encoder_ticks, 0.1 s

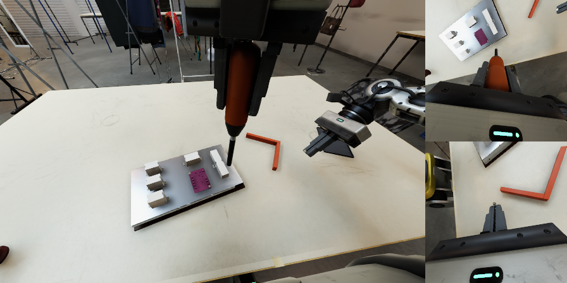R joints 60 84 -67 96 -51 87 -75, 347 -338 89, -17 66 -73, 97 -1 -24, 2. L joints 123 1 -78 90 -56 101 -113, 285 -71 313, 0 1 -100, -48 -88 0, 34. Torso joints 300. Base. Head -8 46. Camera 120 -12 414, 69 -10 -72, -15 -99 0
2728,2999,1289,3141,1472,3040,1191,2,3446,2062,1159,3075,1412,3194,763,34,300,0,0,2048,1953,2572

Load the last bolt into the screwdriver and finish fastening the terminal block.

2688,2995,1289,3199,1581,2984,1122,0,3451,2005,1157,3003,1400,3196,747,0,300,0,0,2048,1953,2572
